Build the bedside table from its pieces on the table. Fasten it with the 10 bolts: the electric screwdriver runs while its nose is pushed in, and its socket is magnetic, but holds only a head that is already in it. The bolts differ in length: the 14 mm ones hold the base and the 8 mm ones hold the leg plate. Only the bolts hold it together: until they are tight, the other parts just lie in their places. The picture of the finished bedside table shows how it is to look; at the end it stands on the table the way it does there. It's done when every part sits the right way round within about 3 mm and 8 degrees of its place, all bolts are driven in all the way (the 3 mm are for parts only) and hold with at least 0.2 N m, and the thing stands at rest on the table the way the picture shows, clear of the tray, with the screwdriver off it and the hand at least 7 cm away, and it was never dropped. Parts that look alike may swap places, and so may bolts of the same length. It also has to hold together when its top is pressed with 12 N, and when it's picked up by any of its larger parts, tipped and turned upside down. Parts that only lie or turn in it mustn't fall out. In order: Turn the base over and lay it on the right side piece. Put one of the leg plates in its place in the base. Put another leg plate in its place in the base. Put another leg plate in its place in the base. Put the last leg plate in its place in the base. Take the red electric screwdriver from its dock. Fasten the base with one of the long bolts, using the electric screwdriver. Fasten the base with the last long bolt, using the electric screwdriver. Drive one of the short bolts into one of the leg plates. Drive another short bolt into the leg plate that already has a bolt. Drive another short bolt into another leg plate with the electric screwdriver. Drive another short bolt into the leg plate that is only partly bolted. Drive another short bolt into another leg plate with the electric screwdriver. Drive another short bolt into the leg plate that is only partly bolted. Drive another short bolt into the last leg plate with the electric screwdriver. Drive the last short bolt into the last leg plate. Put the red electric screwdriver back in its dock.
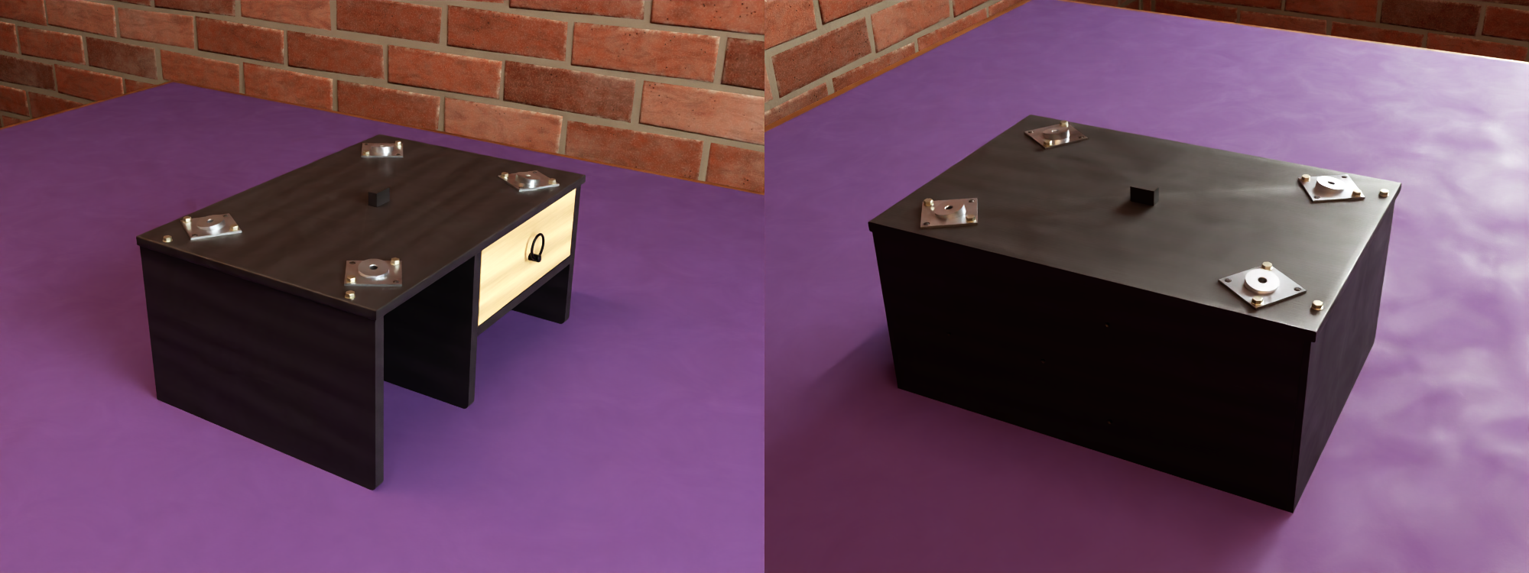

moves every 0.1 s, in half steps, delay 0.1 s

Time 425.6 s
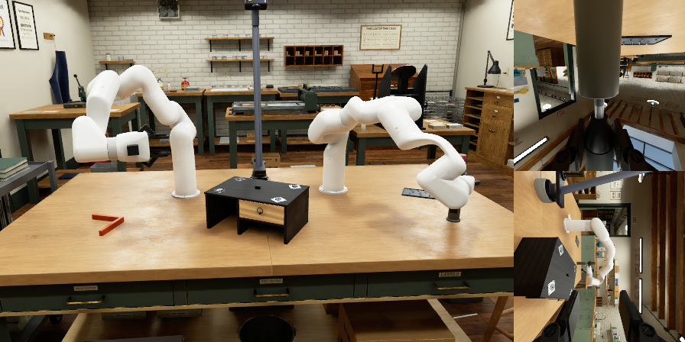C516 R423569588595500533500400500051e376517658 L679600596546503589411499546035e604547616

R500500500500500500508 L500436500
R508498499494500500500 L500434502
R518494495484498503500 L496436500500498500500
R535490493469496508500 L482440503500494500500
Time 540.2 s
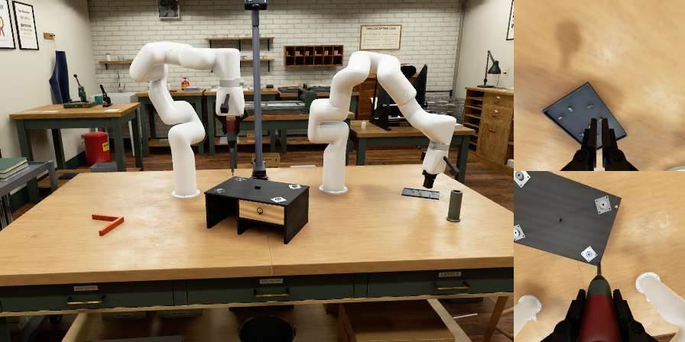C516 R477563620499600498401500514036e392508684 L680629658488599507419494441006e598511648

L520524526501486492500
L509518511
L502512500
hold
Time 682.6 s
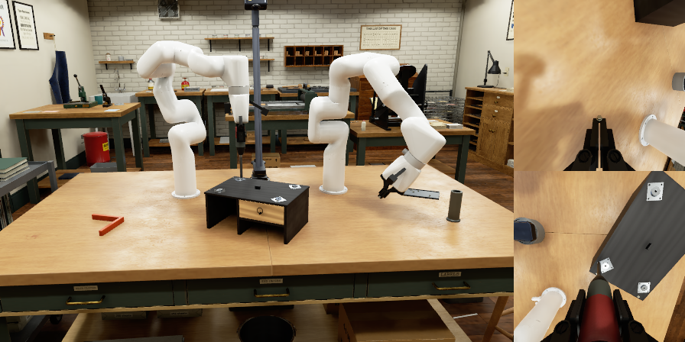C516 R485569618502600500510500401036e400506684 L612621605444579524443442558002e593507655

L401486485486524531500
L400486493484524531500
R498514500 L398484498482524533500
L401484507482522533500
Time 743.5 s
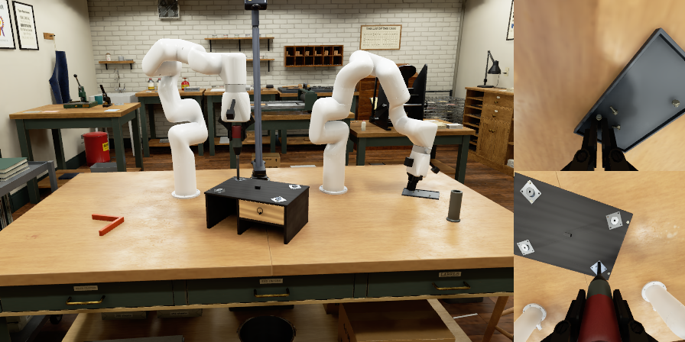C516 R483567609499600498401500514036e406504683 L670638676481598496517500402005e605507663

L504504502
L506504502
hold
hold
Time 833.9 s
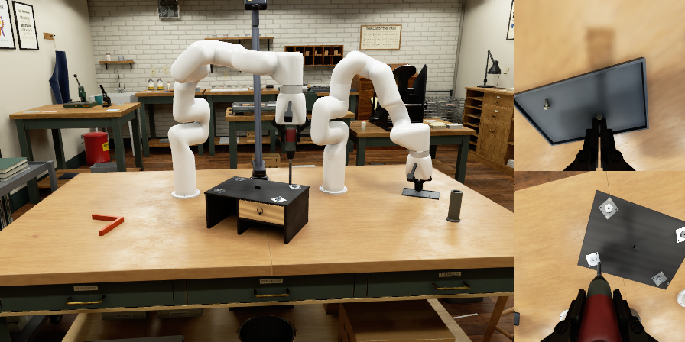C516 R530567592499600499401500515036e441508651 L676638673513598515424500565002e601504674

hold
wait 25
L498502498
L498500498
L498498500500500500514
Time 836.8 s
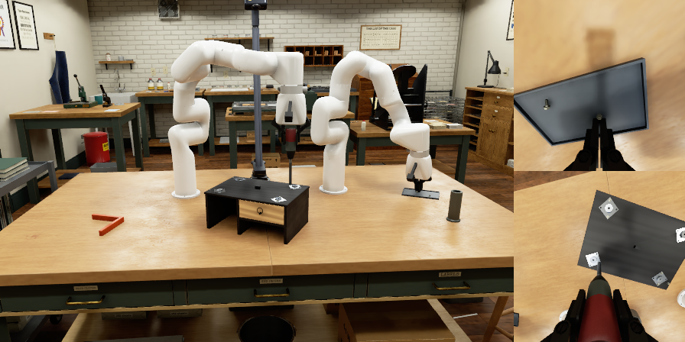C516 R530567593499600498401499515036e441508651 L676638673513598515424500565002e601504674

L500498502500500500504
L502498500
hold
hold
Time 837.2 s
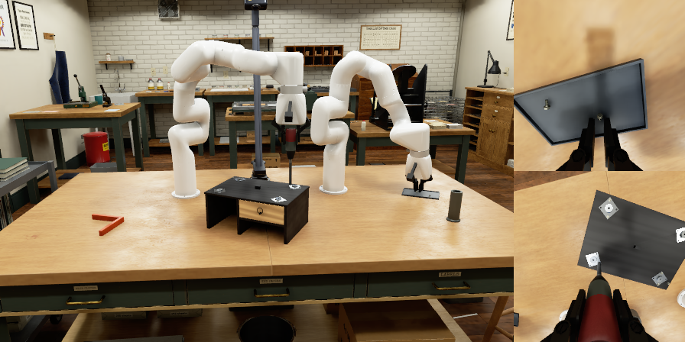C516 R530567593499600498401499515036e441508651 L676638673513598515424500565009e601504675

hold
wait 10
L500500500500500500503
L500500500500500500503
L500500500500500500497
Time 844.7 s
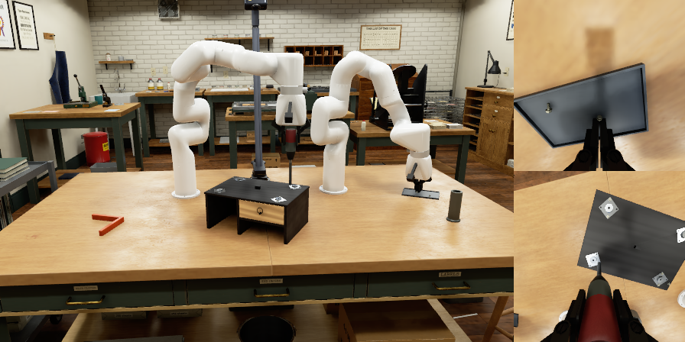C516 R530568593499600498401499515036e441508651 L675638672512598515424500565002e601504674

R500514500
hold
hold
hold
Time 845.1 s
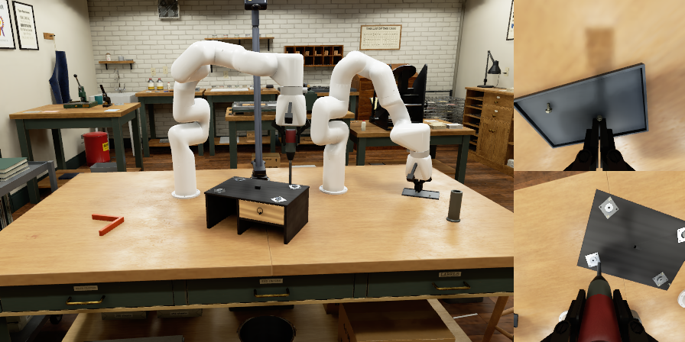C516 R530568593499600498401499515036e441508651 L675638672512598515424500565002e601504674

hold
hold
hold
R502514500
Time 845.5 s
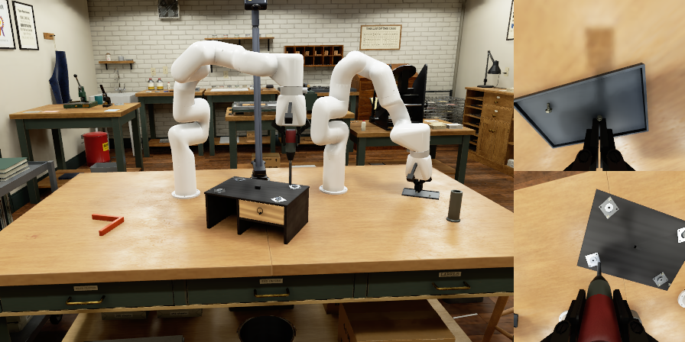C516 R530568593499600498401499515036e441508651 L675638672512598515424500565002e601504674

hold
hold
R500512500 L498500500
R500514500 L498492500
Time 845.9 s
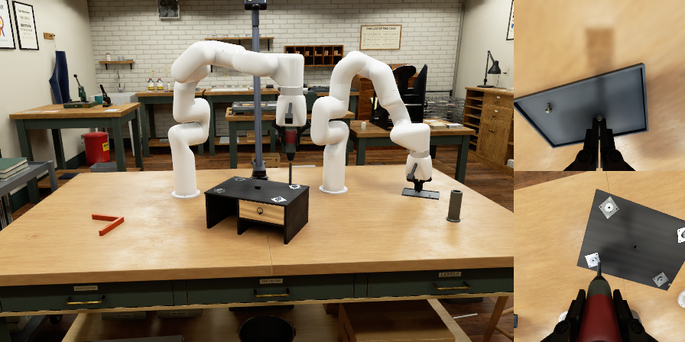C516 R530568593499600498401499515036e442508651 L675638672512598515424500565002e601504674

L497480492500502502500
L492470473502504504500
R500514500 L484468451503506510500
L475474432507510517500
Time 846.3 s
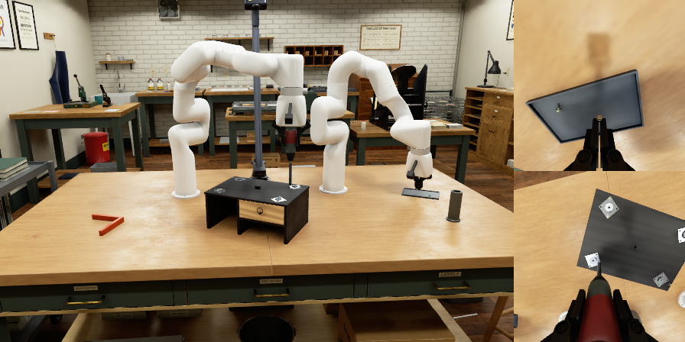C516 R530569593499600498401499515036e441508651 L674634668510598515425498566002e597503679

R500514500 L468482417506514521500
L461486411506514523500
R500514500 L453488408506514523500
L446488412504514522500
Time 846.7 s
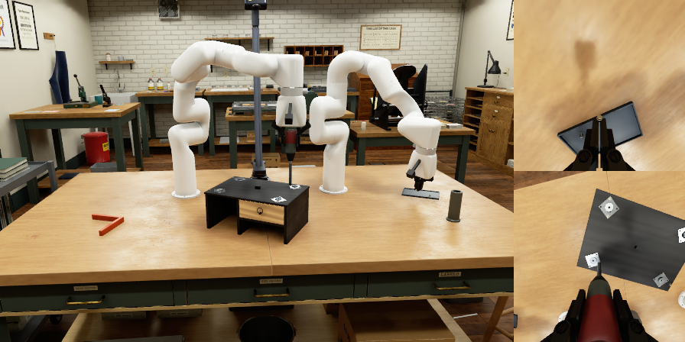C516 R530569593499600498401499515036e441508651 L665629648496598520435482574002e596503675

R500514500 L440486413504514524500
L436486415504514524500
R500516498 L430486419504514526500
L427486428502514526500
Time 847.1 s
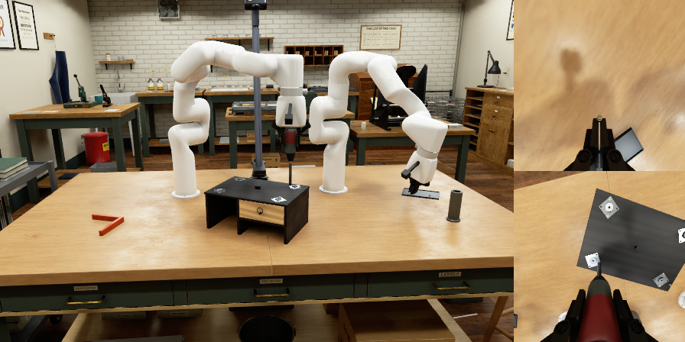C516 R530569593499600498401499514036e441508651 L651626630481595524447470579002e596504668

L421486430500514526500
L420486438500512524500
L416486442500514526500
L414486445500514528500
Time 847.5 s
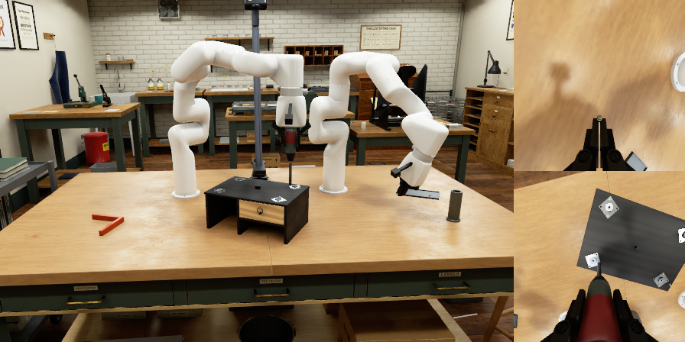C516 R530569593499600498401499515036e442508651 L633623616467590527463461584002e595505663

L411488455500512526500
L405486459498512526500
L404488467498512528500
L406486473496512528500
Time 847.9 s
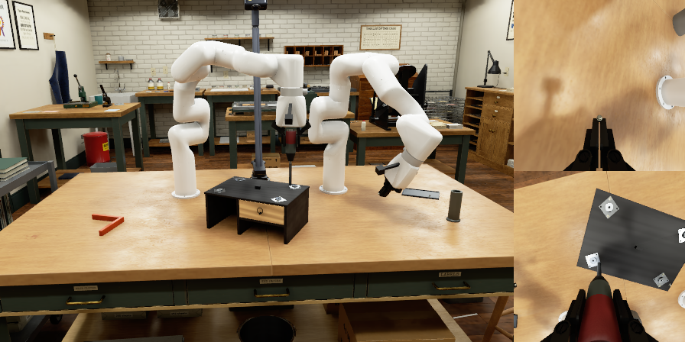C516 R530569593499600498401499515036e441508651 L616620608455584530477456587002e594506660

L403484479496512528500
L403486487496510528500
L396488492496510530500
L396488498494510530500
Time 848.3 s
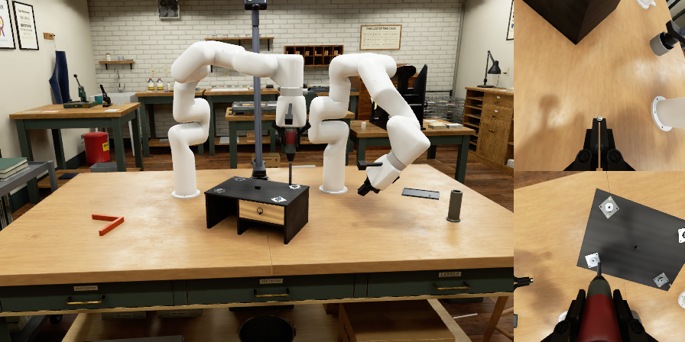C516 R530569593499600498401499515036e441508651 L594617603441574533494456590002e592506658

L401486505494508528500
L401484513492508527500
L402482521492508529500
L406482527492506529500
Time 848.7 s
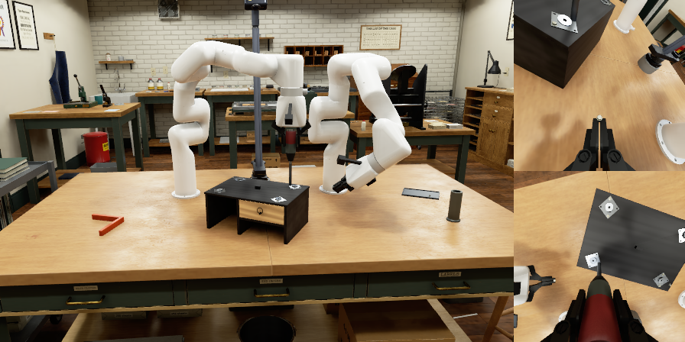C516 R530569593499600498401499515036e441508651 L569613606428560534512462592002e589505660

L407484535492506529500
L407484541490506529500
L410486547490504529500
L412486556490504529500
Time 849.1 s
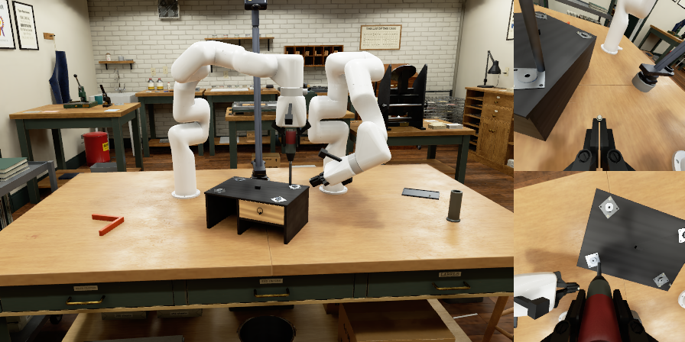C516 R530569593499600498401499515036e441508651 L551610613419548534522471593002e587504663

L422490554490504525500
L436494545492502521500
L455498533495500514500
L474502520497500508500
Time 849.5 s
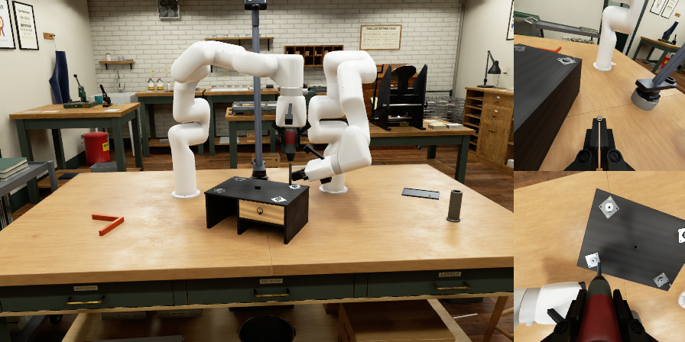C516 R530569593499600498401499515036e442508651 L535608624413535534529481594002e585503668

L487502509
hold
hold
hold
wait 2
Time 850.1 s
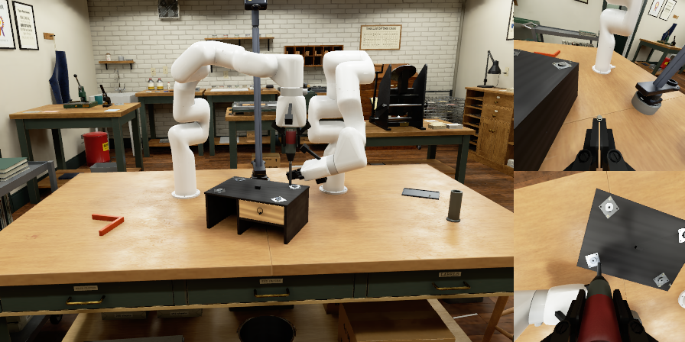C516 R530569593499600498401499515036e441508651 L533608625412534534530483594002e585503669

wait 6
R500514500
R500508500
R500498500
R500488500
R500482502
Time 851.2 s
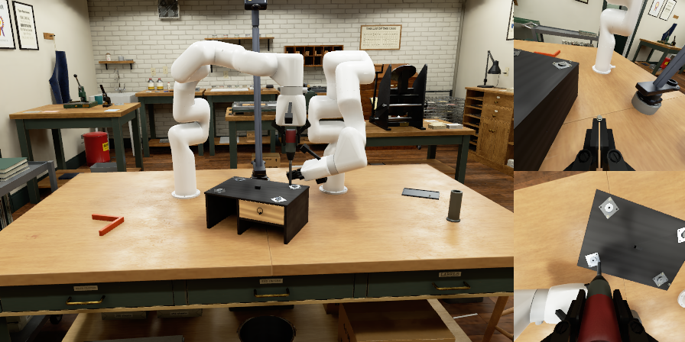C516 R530568593499600498401499515036e441508651 L533608625412534534530483594002e585503669

R500474504
R499472508
R496480522
R495478538
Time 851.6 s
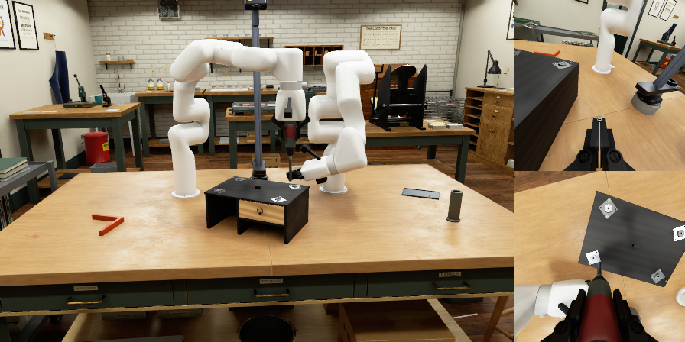C516 R530564594499600498401500515036e441507652 L533608625412534534530483594002e585503669

R494472558
R488480575
R486488583
R486494583
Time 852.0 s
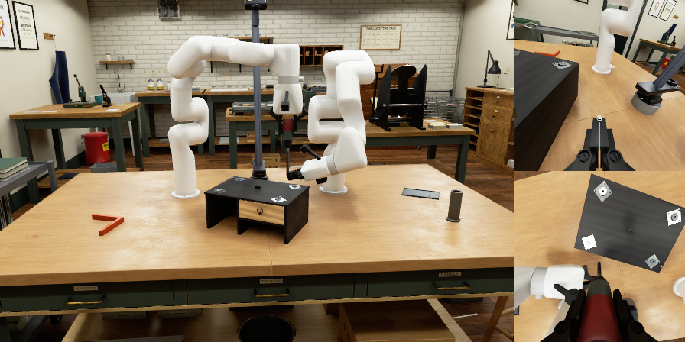C516 R528560608500600498401500514036e436505658 L533608625412534534530483594002e585503668

R486502579
R489510571
R492508552
R495506534
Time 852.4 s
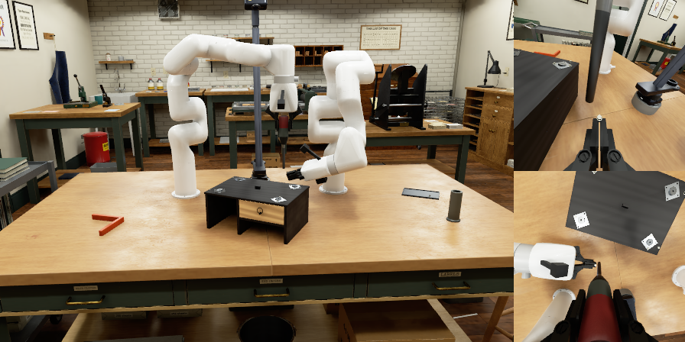C516 R525561624499600498401500515036e429502668 L533608625412534534530483594002e585503668

R497502518
hold
hold
hold
hold
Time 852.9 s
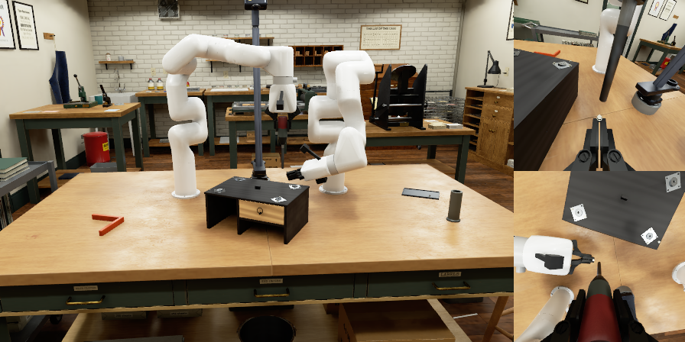C516 R525562627499600498401500515036e427502670 L533608625412534534530483594002e585503669

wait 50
L498500500
L494498502
L492496503
L490494501
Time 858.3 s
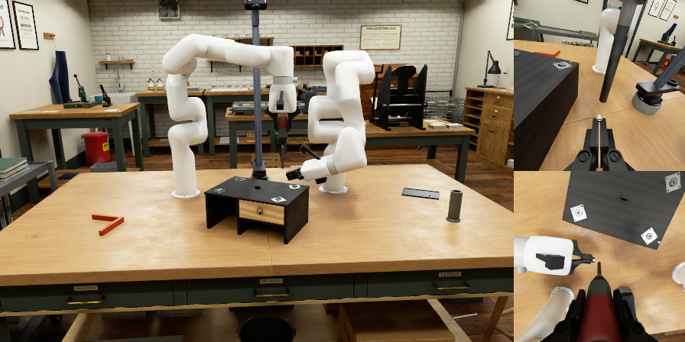C516 R525562627499600498401500515036e427502670 L532608626412534534530483594002e584503669

L488494501
L488492503502500502500
L490492503
L494492502
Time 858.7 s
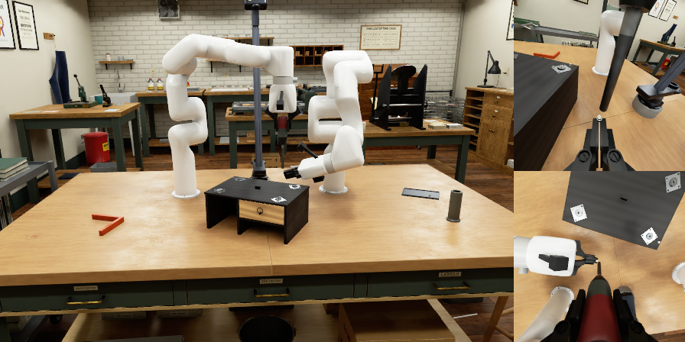C516 R525562627499600498401500515036e427502670 L530607626412533534530483594002e584503670

L496492502
L498494500
L500494500
hold
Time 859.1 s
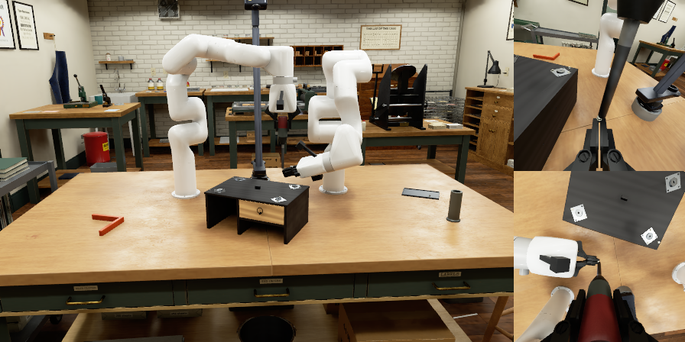C516 R525561627499600498401500515036e427502670 L529605626412533534530482594002e584502672

L500496498
hold
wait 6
L500498500
L500498504
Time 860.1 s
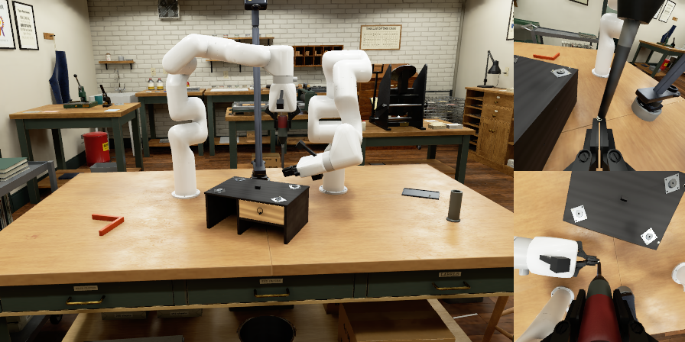C516 R525561627499600498401500515036e427502670 L529605626412533534530482594002e584502672

L500498506
L500498506
R500502498500486500500 L500498504496500502500
R500502498500450500500 L498498502490500505500
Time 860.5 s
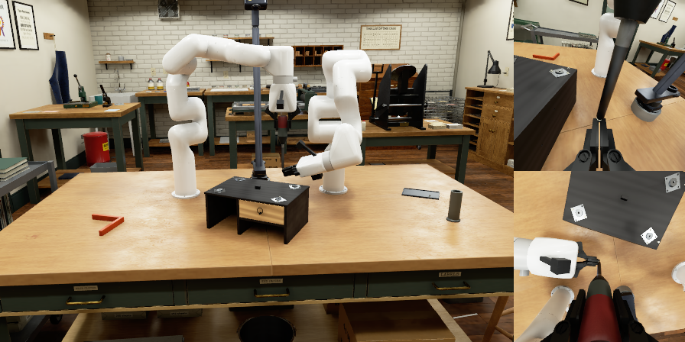C516 R525561627500600498401500513036e427502670 L529605627412533534530483594002e584502673

R502500500500418500500 L498498498486500505500
R502500500500404500500 L500500498486500505500
R502498500498398500500 L500500498488500505500
R500498500500394498500 L498500498488500505500
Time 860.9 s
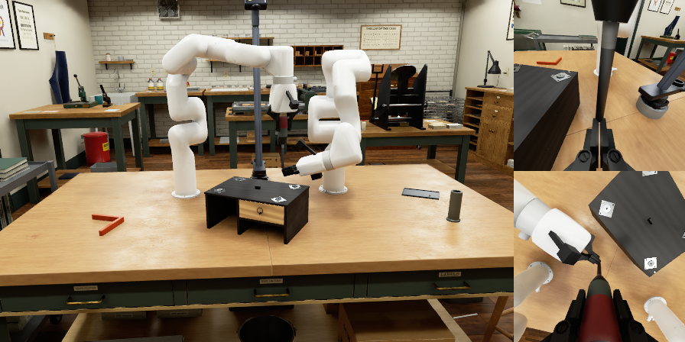C516 R525561627500600498412500453036e427502669 L528605627411533530530494595002e584502675

R500498500500394498500 L498498498490500503500
R502498500500390500500
R502500502500390500500 L500500502
R502500502500390498500
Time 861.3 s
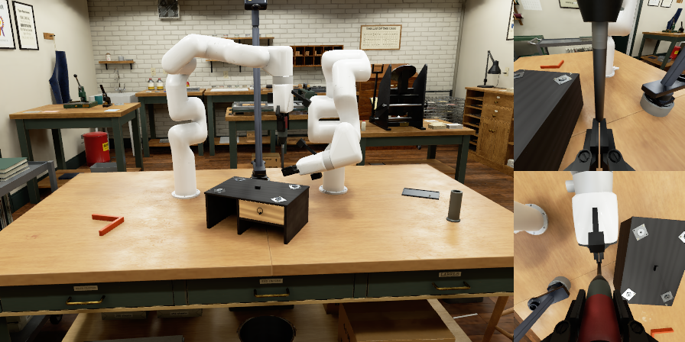C516 R525561627501600499474500403036e427502670 L528604627410533528530500595002e584502676

R500498502500414498500 L500500500
R500498500498476500500
R500498500500518500500 L500498498
R500498500500518500500
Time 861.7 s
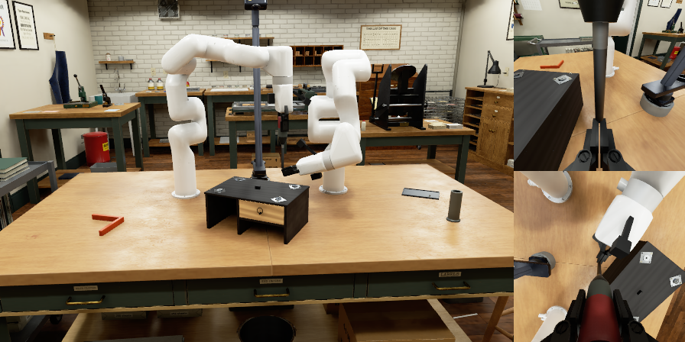C516 R525561627502600500516500401036e426502670 L528605627410533529530500595002e584502676

R500498500500506500500
hold
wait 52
L500500500498500500514
L500500500498500500504
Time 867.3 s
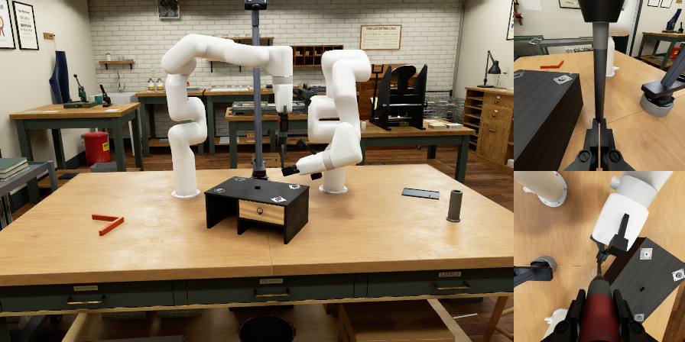C516 R525561627502600500510500401036e426502670 L528604627410533529530500595002e584502676

R498496498 L504500498
R496488496 L512500497
R485482487 L529498490504498500500
R468476478 L544498481508496497500
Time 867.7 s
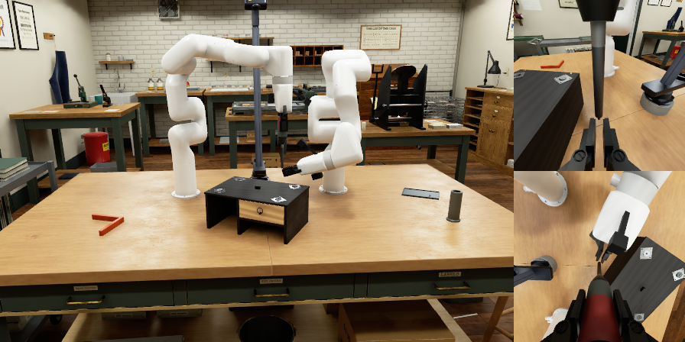C516 R525561627502600500510500401036e426502670 L529604626410534528530500595010e584502676

R447480464 L554496470517490489500
R433484453 L559492460527484482500
R424488444 L564492455538478477500
R422488444 L562492452544474473500
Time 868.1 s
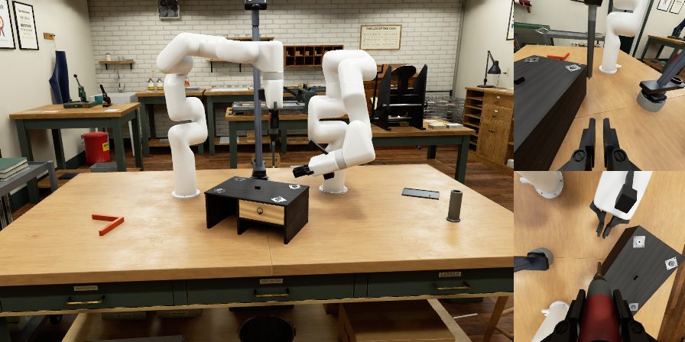C516 R514557619502600500510500401036e421502673 L541603620411537526522486597010e586502675

R420494444500500500500 L566492451548470470500
R420500444e473502510 L570494455546468471500
R420504442 L573498457546466471500
R426502444 L573500463546464473500
